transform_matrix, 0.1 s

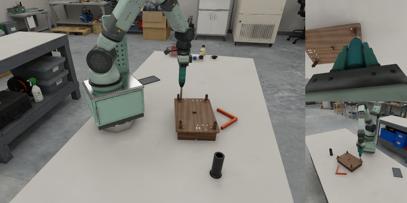R 63 375 222, 1 0 -100, -88 47 -1, 36. Camera 920 -245 697, -76 39 -52, 46 89 -2
matrix: -0.472 -0.881 0.010 0.063 -0.881 0.472 -0.002 0.375 -0.003 -0.010 -1.000 0.222; gripper: 0.036

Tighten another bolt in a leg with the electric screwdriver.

matrix: -0.474 -0.881 0.017 0.063 -0.881 0.474 -0.002 0.374 -0.006 -0.016 -1.000 0.217; gripper: 0.000
